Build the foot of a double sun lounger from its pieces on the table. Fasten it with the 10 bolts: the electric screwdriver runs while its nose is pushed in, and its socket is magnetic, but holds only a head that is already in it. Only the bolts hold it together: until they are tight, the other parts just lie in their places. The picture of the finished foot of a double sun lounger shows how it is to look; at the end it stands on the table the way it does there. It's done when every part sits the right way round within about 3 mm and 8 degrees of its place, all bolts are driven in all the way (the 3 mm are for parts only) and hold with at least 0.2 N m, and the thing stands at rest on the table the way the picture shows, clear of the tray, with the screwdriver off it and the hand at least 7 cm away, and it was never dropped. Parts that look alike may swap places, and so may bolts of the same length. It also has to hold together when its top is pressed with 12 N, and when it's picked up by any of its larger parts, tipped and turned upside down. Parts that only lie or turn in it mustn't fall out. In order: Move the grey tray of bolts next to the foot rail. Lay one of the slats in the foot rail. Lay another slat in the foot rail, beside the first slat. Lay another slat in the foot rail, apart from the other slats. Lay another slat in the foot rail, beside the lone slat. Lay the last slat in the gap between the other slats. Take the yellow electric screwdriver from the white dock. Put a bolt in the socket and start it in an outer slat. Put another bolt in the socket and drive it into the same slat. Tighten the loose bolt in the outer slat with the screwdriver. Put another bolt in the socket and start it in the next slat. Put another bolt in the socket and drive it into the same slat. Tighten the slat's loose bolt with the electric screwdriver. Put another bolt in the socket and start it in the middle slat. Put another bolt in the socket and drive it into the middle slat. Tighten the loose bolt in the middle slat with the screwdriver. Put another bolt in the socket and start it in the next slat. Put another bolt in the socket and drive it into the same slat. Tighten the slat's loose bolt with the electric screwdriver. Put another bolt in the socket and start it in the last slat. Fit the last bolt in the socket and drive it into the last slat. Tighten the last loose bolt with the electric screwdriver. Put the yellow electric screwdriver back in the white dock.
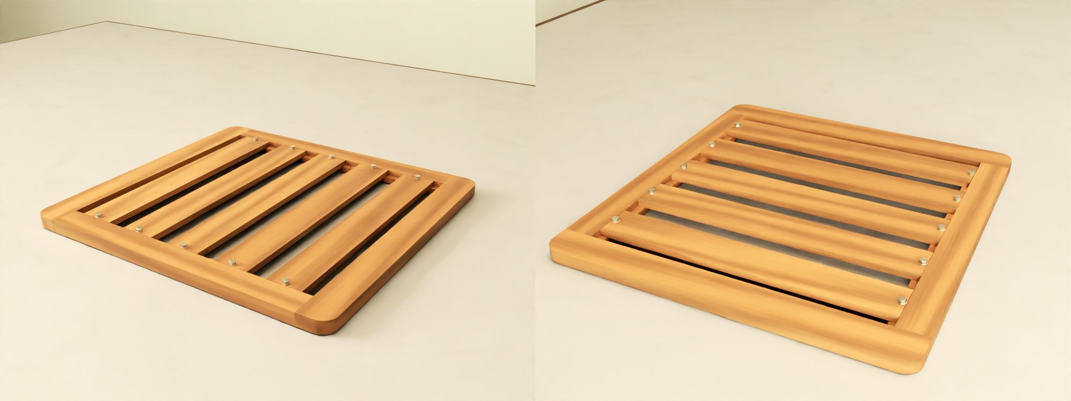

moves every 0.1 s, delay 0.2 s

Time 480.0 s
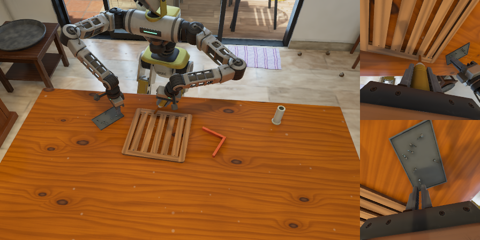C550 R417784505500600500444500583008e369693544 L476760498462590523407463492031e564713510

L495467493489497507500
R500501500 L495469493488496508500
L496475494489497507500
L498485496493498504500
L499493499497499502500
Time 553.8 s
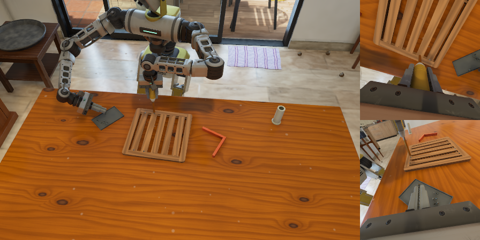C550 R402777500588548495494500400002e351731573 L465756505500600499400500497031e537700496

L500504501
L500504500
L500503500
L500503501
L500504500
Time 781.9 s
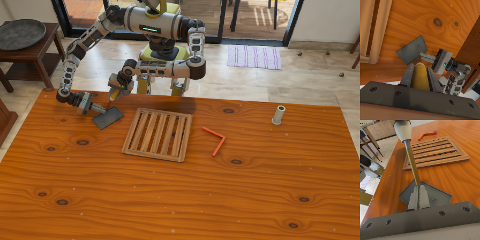C550 R401777500587548494493500400002e356738574 L417749499450586502414450497031e516698493

R501497499500499510500 L498504500
R502496499500499511500 L497505501
R502496499500500509500 L497505501
R502496500500500506500 L497505501
R502496499500499503500 L498503501
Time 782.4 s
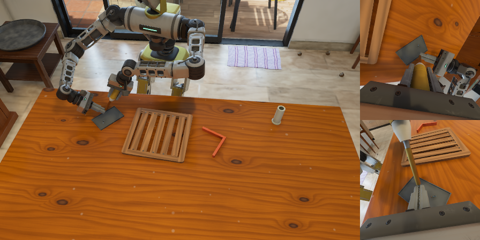C550 R401778500580560495494500400002e354735574 L416750499450586502414450497031e516698493

L500501501
L501498500
L502498501
L502498500
hold
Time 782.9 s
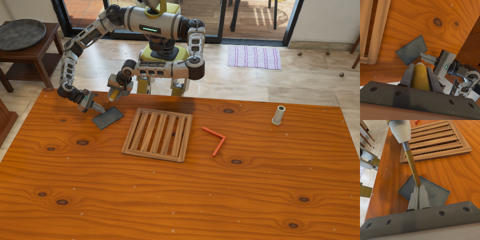C550 R401777500576565495494500400002e353734574 L416750499449586502414450497031e516698493

hold
hold
hold
L500500501
hold
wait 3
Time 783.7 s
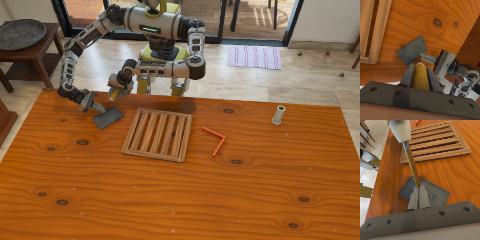C550 R401777500576565495494500400002e353734574 L417749499449586501414449497031e517698493

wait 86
R501500500500500500514
R501500500500500500507
hold
hold
R499500500
R497499500 L501497500
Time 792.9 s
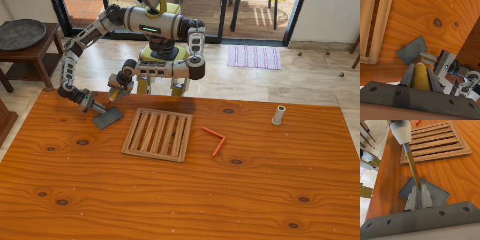C550 R401777500576565496494500400010e353734574 L416750499450586501414450497031e516698493

R494496501500501500497 L503494500
R490494500498499501506 L512489500500500499500e510490500
R489493499496496503500 L521486499500500497500
R491496498492491507500 L532488498500500496500
R495501497488487511500 L541493498500500494500
R499503495484483514500 L547497499499500492500
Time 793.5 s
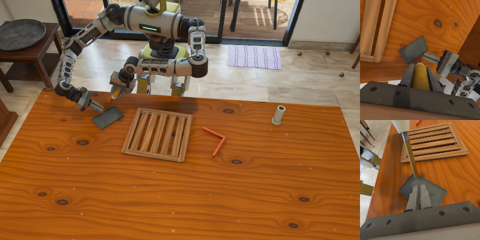C550 R398774500575566495497497400006e352731574 L421746499451587502413451497031e520695493

R501505494483479516500 L551501500499500490500
R502506493484477516500 L554502501500500489500
R502506493485477516500 L556501501500500489500
R501506494486477516500 L555501501499500490500e536493514
R501506495487475516500 L554501500499500490500
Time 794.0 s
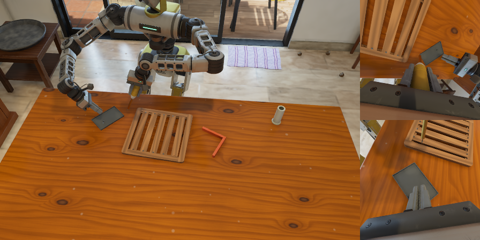C550 R397776497555583497537472411006e354728569 L449745499466594501406466497031e542691497

R500506495489474516500 L555501499500500489500
R500504494491475516500 L557500499500500489500
R501505495493474516500 L557500499499500489500
R501504494494473516500 L555501498499500490500e533500523
R500505494495473515500 L550503498499500490500
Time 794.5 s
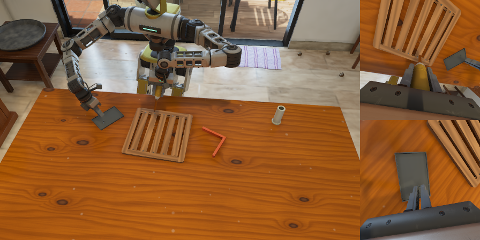C550 R397779494533594498576472441006e356727563 L475746499482598500402482497031e557690505

R500505495496473514500 L545506499499500491500
R500506495498476513500 L534510500500500493500
R501507496499481511500 L521514500
R500507497500488507500 L510513499500500498500
R500506499500494503500 L503510499
